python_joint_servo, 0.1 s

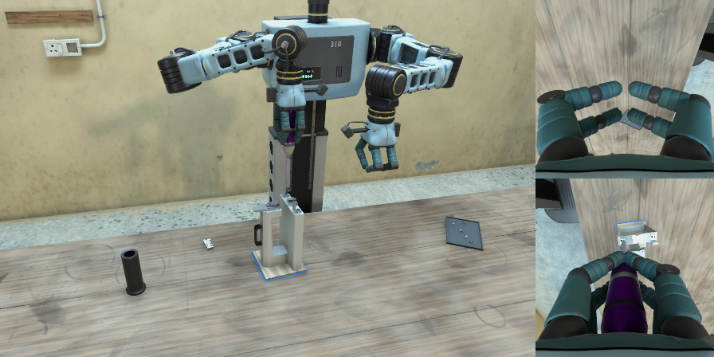R joints 84 51 -68 112 91 -106 61, 439 -191 342, 2 1 -100, 100 0 2, 0, tips 20 -7 129, 19 5 131, -19 10 129, -19 -11 130. L joints 86 9 -83 70 -95 94 -120, 521 0 267, 0 0 -100, -100 1 0, 6, tips 19 11 109, 19 -11 109, -19 -11 109, -19 11 109. Torso joints 756. Base. Camera 1327 -441 709, -87 19 -46, 22 98 0
right.servo_j([1.460, 0.884, -1.190, 1.958, 1.594, -1.855, 1.065])
right.gripper.move(0.000)
right.move_thumb(0.020, -0.007, 0.129)
right.move_index(0.019, 0.005, 0.131)
right.move_middle(-0.019, 0.010, 0.129)
right.move_ring(-0.019, -0.011, 0.130)
left.servo_j([1.503, 0.159, -1.457, 1.225, -1.666, 1.642, -2.093])
left.gripper.move(0.006)
left.move_thumb(0.019, 0.011, 0.109)
left.move_index(0.019, -0.011, 0.109)
left.move_middle(-0.019, -0.011, 0.109)
left.move_ring(-0.019, 0.011, 0.109)
torso.move(0.756)
base.move(0.000, 0.000, 0.000)

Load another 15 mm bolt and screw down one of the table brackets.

right.servo_j([1.489, 0.901, -1.230, 1.967, 1.609, -1.829, 1.064])
right.move_thumb(0.019, 0.001, 0.126)
right.move_index(0.019, -0.010, 0.123)
right.move_middle(-0.019, -0.002, 0.124)
right.move_ring(-0.019, 0.003, 0.124)
left.servo_j([1.505, 0.160, -1.456, 1.226, -1.666, 1.643, -2.092])
left.move_ring(-0.019, 0.010, 0.109)
torso.move(0.755)
